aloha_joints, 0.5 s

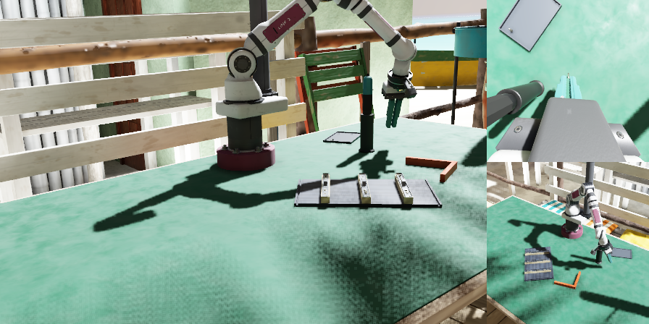R joints -56 46 89 15 58 -127, 183 427 75, -32 21 -93, 55 84 0, 6. Camera 1165 -851 396, -78 56 -26, 60 80 -5
[-0.969, 0.804, 1.550, 0.259, 1.005, -2.224, 0.07]

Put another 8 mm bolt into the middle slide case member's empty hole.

[-0.650, 0.792, 1.685, 0.574, 1.002, -1.811, 0.00]
